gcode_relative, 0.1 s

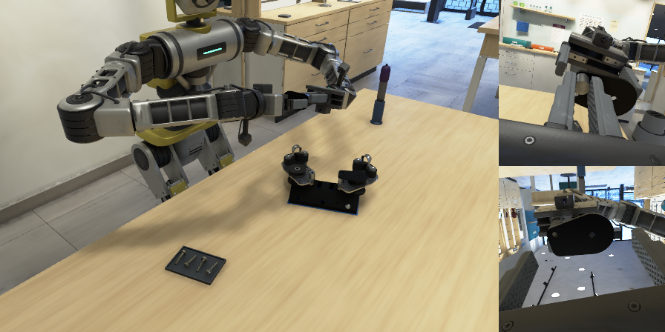R 402 -41 281, 0 97 -25, -99 -4 -16, 96. L 429 25 281, 0 -96 26, -100 -1 -4, 14. Base. Camera 919 -796 638, -55 66 -51, 77 64 0

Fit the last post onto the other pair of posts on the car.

T1 G91 G1 X0.9 Y7.7 Z-1.5
T2 G91 G1 X0.0 Y0.0 Z0.0 A0.0 B0.0 C0.0 S0.0
